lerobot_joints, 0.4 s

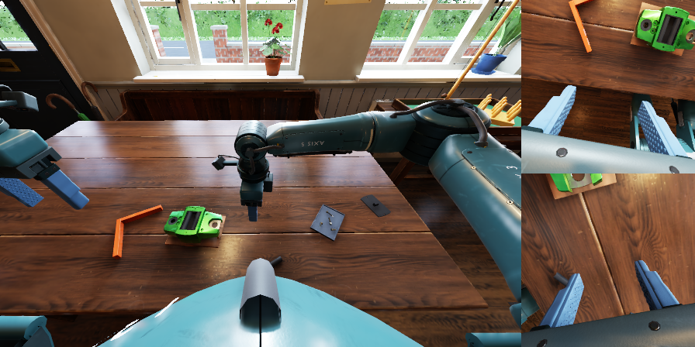R joints 93 13 -98 99 -88 82 -1, 400 16 125, 0 1 -100, 100 -7 0, 63. L joints 108 85 -79 128 110 -112 42, 296 347 285, -1 -1 -100, -7 -100 1, 76. Torso joints 343. Base. Head 0 43. Camera 113 -1 516, 73 0 -68, 0 -100 0
{"right_j1.pos": 93.5, "right_j2.pos": 13.0, "right_j3.pos": -98.3, "right_j4.pos": 98.8, "right_j5.pos": -87.9, "right_j6.pos": 81.8, "right_j7.pos": -0.5, "right_grip.pos": 58, "left_j1.pos": 108.1, "left_j2.pos": 85.0, "left_j3.pos": -79.3, "left_j4.pos": 127.5, "left_j5.pos": 109.7, "left_j6.pos": -111.6, "left_j7.pos": 42.3, "left_grip.pos": 69, "t1.pos": 343.2, "forward.pos": 0.0, "left.pos": 0.0, "turn_left.pos": 0.0, "pan.pos": -0.1, "tilt.pos": 43.1}

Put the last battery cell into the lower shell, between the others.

{"right_j1.pos": 93.5, "right_j2.pos": 12.9, "right_j3.pos": -98.3, "right_j4.pos": 98.7, "right_j5.pos": -87.9, "right_j6.pos": 81.9, "right_j7.pos": -0.5, "right_grip.pos": 58, "left_j1.pos": 108.0, "left_j2.pos": 84.7, "left_j3.pos": -79.4, "left_j4.pos": 127.4, "left_j5.pos": 109.6, "left_j6.pos": -111.9, "left_j7.pos": 42.8, "left_grip.pos": 69, "t1.pos": 343.2, "forward.pos": 0.1, "left.pos": -11.6, "turn_left.pos": 0.0, "pan.pos": 0.0, "tilt.pos": 43.0}
